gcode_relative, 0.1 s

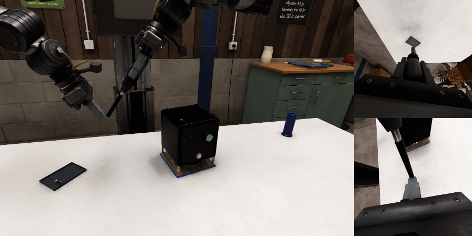R 399 -210 198, 0 52 -85, 99 -9 -6, 0. L 415 -108 326, -9 -55 -83, 91 -39 16, 35. Base. Camera 1010 -241 447, -83 38 -40, 41 91 2

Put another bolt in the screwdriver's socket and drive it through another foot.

T2 G91 G1 X0.0 Y0.0 Z0.0 A0.0 B0.0 C0.0 S0.2
